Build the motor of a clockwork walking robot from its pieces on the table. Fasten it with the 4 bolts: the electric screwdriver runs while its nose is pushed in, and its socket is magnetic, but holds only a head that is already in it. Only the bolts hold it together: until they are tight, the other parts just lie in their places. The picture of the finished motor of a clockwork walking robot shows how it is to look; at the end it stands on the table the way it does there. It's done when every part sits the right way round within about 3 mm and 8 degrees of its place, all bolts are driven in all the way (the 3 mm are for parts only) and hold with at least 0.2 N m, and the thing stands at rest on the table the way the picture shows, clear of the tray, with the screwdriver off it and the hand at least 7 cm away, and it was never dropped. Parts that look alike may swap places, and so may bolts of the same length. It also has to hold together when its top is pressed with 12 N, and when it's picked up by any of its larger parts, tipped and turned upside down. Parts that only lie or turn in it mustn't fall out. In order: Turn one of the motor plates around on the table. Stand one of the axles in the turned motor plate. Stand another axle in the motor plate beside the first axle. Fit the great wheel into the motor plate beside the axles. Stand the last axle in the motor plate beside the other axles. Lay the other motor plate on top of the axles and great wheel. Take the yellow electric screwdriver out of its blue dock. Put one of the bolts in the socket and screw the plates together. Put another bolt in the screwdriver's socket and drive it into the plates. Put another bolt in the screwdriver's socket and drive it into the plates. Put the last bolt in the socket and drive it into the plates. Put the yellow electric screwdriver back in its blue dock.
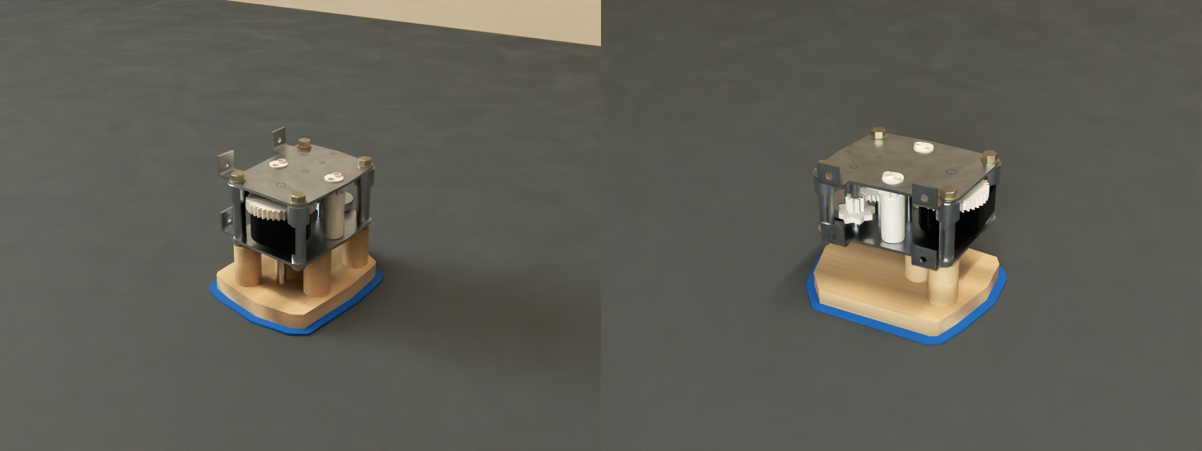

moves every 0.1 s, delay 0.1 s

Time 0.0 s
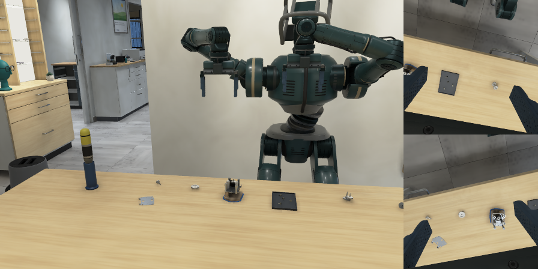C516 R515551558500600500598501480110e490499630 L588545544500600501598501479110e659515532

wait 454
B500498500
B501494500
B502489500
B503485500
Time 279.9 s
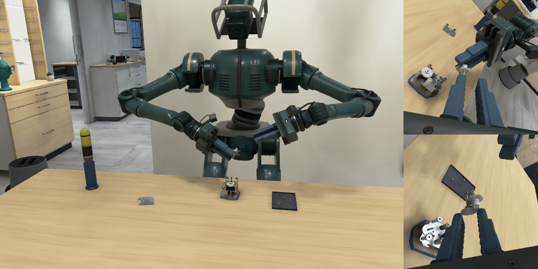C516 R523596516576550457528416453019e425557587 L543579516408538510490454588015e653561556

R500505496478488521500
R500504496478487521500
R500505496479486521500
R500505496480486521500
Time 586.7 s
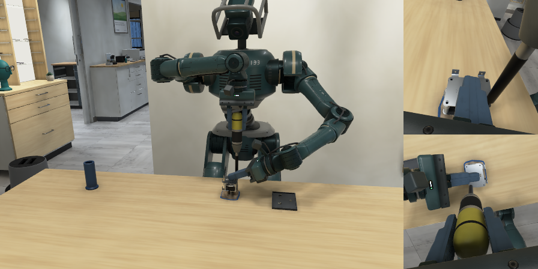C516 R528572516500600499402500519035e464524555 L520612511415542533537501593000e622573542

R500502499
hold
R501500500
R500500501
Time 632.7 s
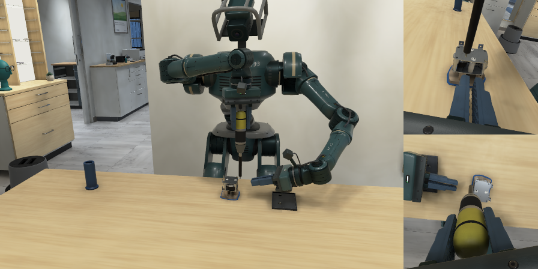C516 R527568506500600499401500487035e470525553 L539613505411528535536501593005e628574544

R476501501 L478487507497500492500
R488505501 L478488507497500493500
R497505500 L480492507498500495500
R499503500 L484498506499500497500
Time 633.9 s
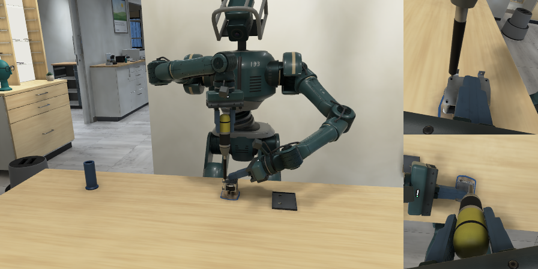C516 R517570507500600500401500487035e461527556 L521611511415542533537502593000e623571540

hold
hold
hold
hold
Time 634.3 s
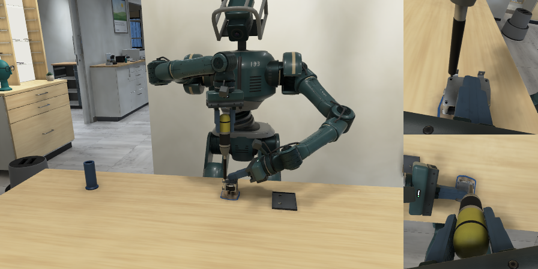C516 R517570507500600500401500487035e461527556 L521611511415541533537502593000e623571540

hold
hold
hold
hold
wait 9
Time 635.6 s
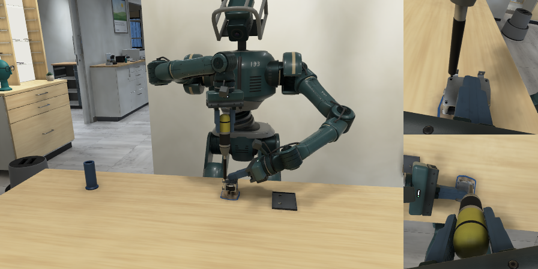C516 R517570507500600500401500487035e461527556 L521611511415541533536502593000e623571540

hold
hold
hold
hold
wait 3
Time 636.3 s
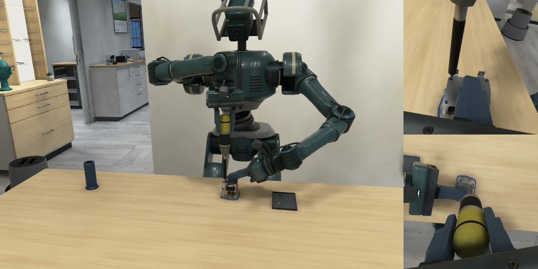C516 R517570507500600500401500487035e461527556 L521611511415541533536502593000e623571540

hold
hold
hold
hold
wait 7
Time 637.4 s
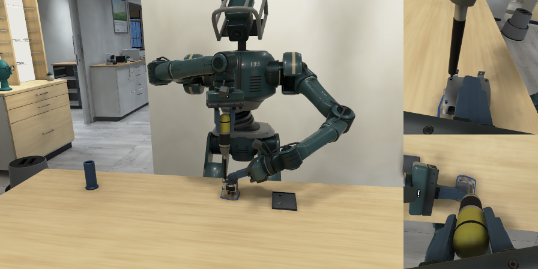C516 R517570507500600500401500487035e461527556 L521611511415541533536502593000e623571540

hold
hold
hold
hold
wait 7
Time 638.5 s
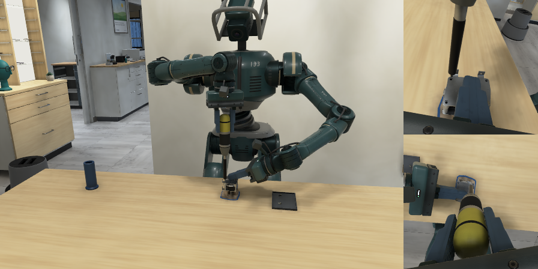C516 R517570507500600500401500487035e461527556 L521611511415541533536502593000e623571540

hold
hold
hold
hold
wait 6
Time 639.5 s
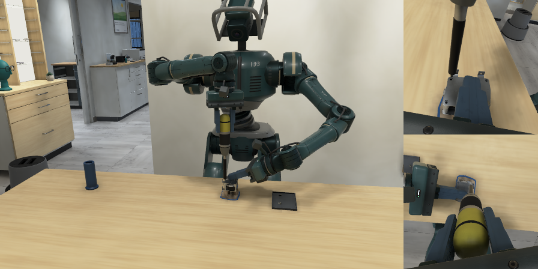C516 R517570507500600500401500487035e461527556 L521611511415541533536502593000e623571540

hold
hold
hold
hold
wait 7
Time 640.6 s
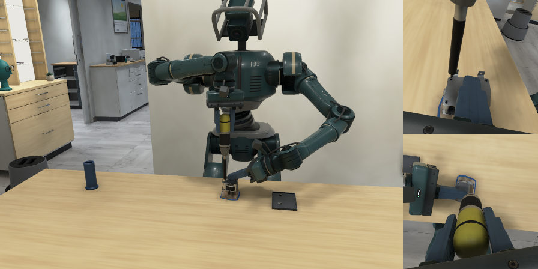C516 R517570507500600500401500487035e461527556 L521611511415541533536502593000e623571540

hold
hold
hold
hold
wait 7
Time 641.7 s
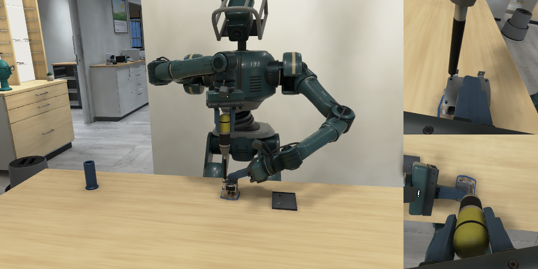C516 R517570507500600500401500487035e461527556 L521611511415541533536502593000e623571540

hold
hold
hold
hold
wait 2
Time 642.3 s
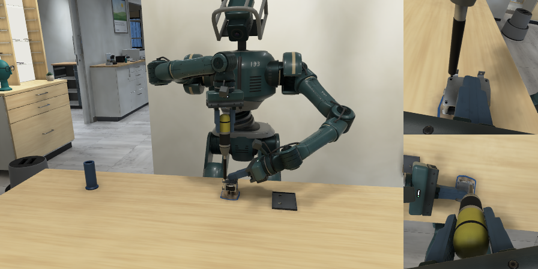C516 R517570507500600500401500487035e461527556 L521611511415541533536502593000e623571540

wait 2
R500500500
R500501500
R500503500
R500503500
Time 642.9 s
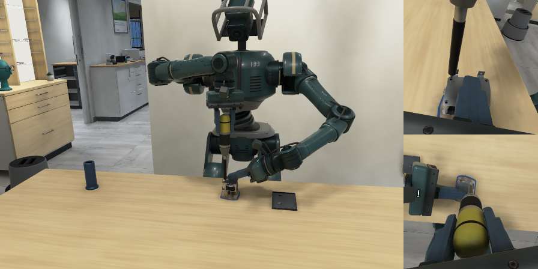C516 R517571507500600500401500487035e461527556 L521611511415541533536502593000e623571540

R500503500
R500501499
R500501499
R501500499
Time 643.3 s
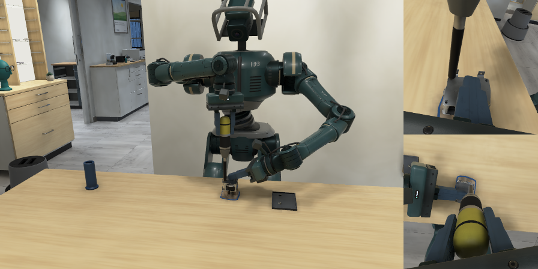C516 R517572507500600500401500487035e461528556 L521611511415541533536502593000e623571540

R501500500
R500500500
R499501501
R499501501
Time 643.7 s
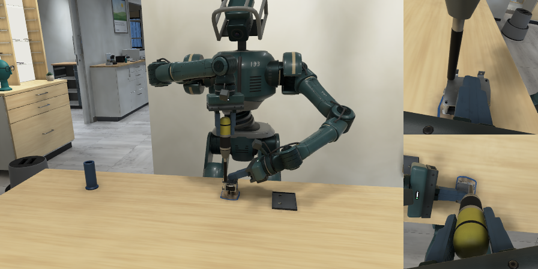C516 R517573506500600500401500487035e461528556 L521611511415541533536502593000e623571540

R499501501
hold
hold
R500500500
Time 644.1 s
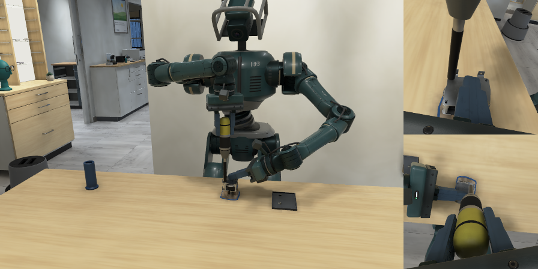C516 R517573507500600499401500487035e460528556 L521612511415541533536502593000e623571540

R501500500
hold
R501500500
hold
hold
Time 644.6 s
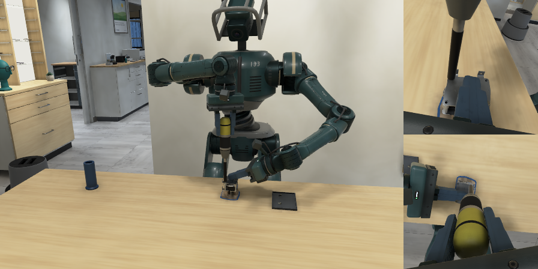C516 R517573507500600499401500487035e461528556 L521612511415541533537502593000e623571540

R500499500
hold
R499499500
hold
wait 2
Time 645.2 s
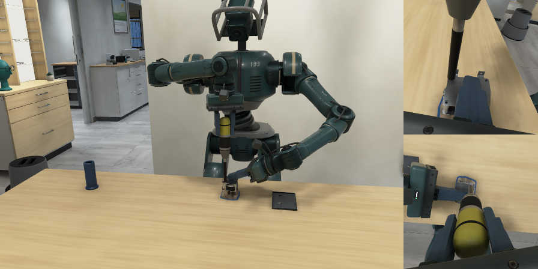C516 R517573507500600499401500487035e461528556 L521612511415541533536502593000e623571540

hold
R500500500
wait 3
R500503500
R500505500
R500506500
R500506500
R500506500
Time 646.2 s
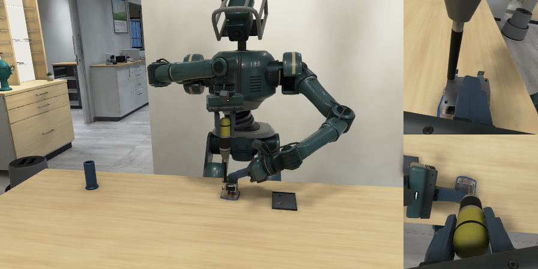C516 R517573507500600499401500487035e461528556 L521612511415541533536502593000e623571540

R500507500
L500501499
R500507500
hold
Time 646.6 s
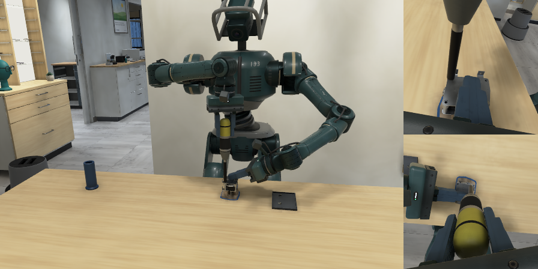C516 R517574507500600499401500487035e461528556 L521612511415541533537502593000e623571540

R500508500
hold
hold
hold
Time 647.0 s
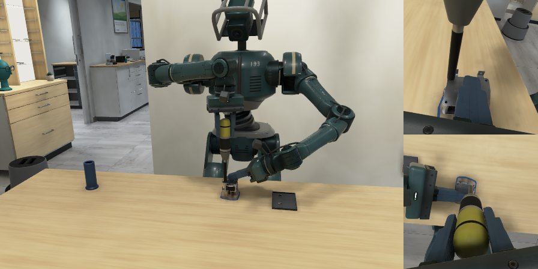C516 R517574507500600499401500487035e461529556 L521612511415542533537502593000e623571540

hold
R500508500
hold
hold
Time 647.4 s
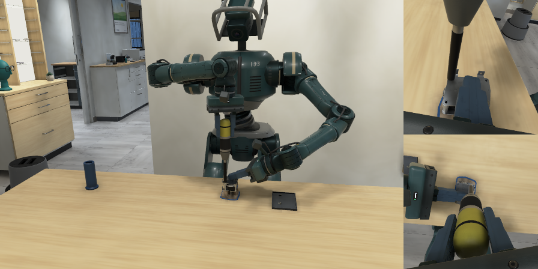C516 R517574507500600499401500487035e461529556 L521612511415542533537502593000e623571540

hold
R499508500
hold
R500508500
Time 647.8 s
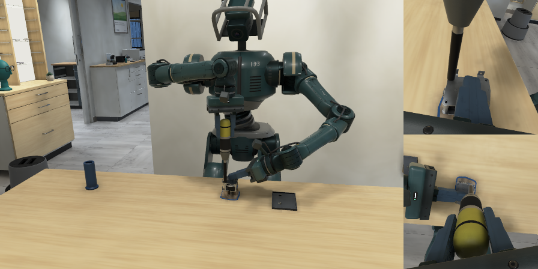C516 R517574507500600499401500487035e461529556 L521612511415542533537502593000e623571540

R500508500
hold
hold
hold
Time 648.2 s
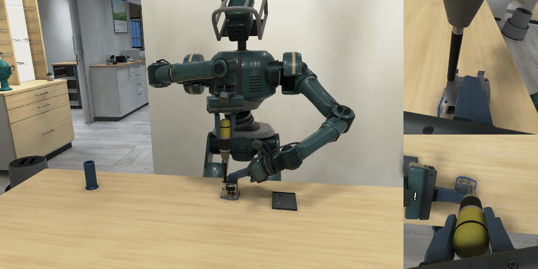C516 R517574507500600499401500487035e461529556 L521612511415542533537502593000e623571540

R500508500
hold
hold
hold
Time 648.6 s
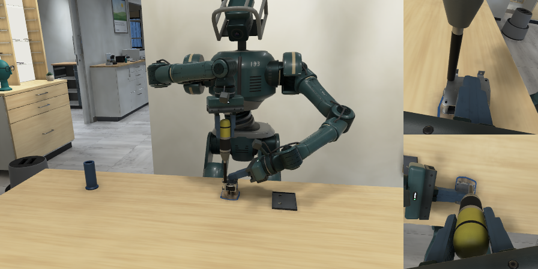C516 R517575507500600499401500486035e461529556 L521612511415542533537502593000e623571540

hold
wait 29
R500507500
R500505500
R500502499
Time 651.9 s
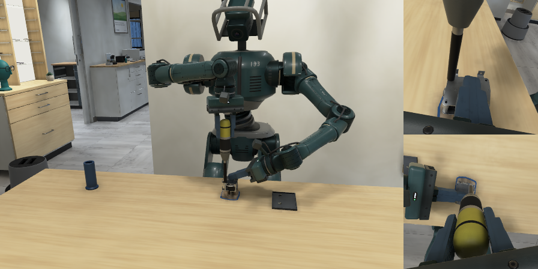C516 R517575507500600499401500487035e461529556 L521612511415542533537502593000e623571540

R499497500
R499491500
R500487500 L501501500
R500480500 L504499499
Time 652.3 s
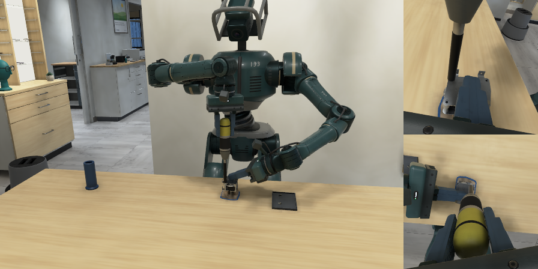C516 R517573507500600500401500487035e461527556 L521612511415541533537502593000e623571540

R501479501 L508495497
R500484500 L514488494
R500490500 L519484493501500499500
R500495500 L521486492505497496500
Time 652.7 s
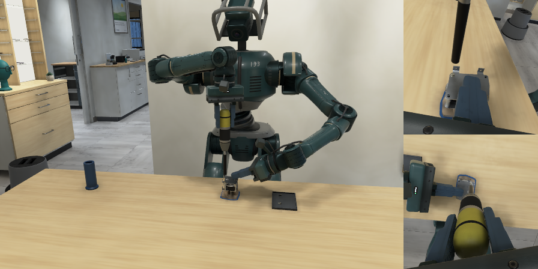C516 R517565507500600500401500487035e462524556 L525608509415542532536502593000e627568541

L519490492510495492500
L516496492516492487500e505481494
L513501493521489484509
L512504493522487482500
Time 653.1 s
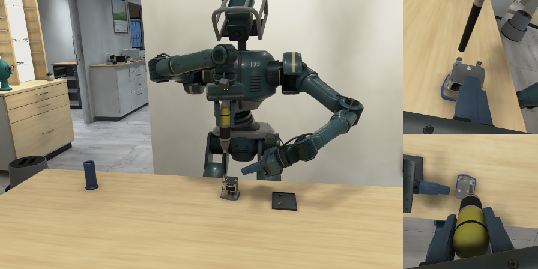C516 R517565507500600500401500487035e462524556 L532605506418547533529485594000e630563540

L512504493521486481500
L512504493521485481500
L512504493521484481500
L512504493520483480500
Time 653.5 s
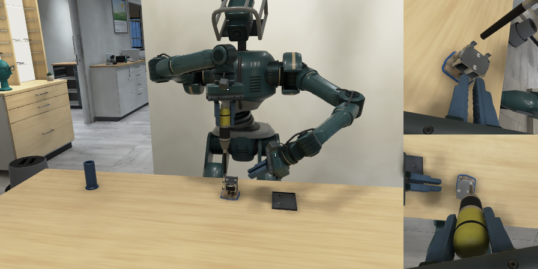C516 R517565507500600500401500487035e462524556 L538607502427559533496448585008e629555536

L512503493519483480500
L512503493518482481500
L512504493517481481500
L512504493516480481500
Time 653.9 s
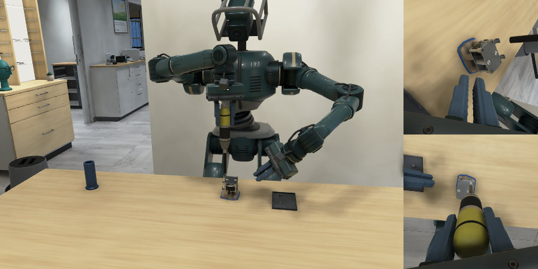C516 R517565507500600500401500487035e462524556 L543608499436569533464434566008e627550535

L512503492516479481500
L513503492515478481500e491483495
Re500502499 L512503493514478481500
L512503493513478481500
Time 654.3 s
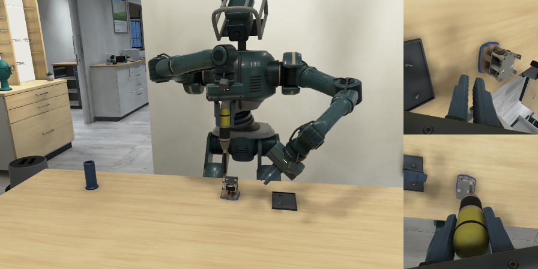C516 R517565506500600500401500487035e462524556 L549610496448579532426439529008e623542532

L513504493513477481500
L513502492512476481500
L512503493510476481500
L512503493509476481500
